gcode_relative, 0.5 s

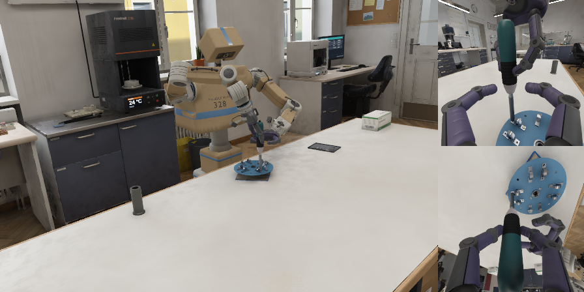R 503 -179 191, 13 37 -92, -94 34 1, 24, tips 0 -19 145, 0 21 145. L 488 -153 164, 42 -91 0, -91 -42 0, 44, tips 0 31 130, 0 -30 131. Base. Camera 1536 -1216 643, -75 59 -31, 63 77 -7

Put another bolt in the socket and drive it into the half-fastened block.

T1 G91 G1 X0.0 Y0.0 Z0.0 A0.0 B0.0 C0.0 S9.1
T2 G91 G1 X7.0 Y-12.8 Z-1.0 A0.0 B0.0 C0.0 S44.3
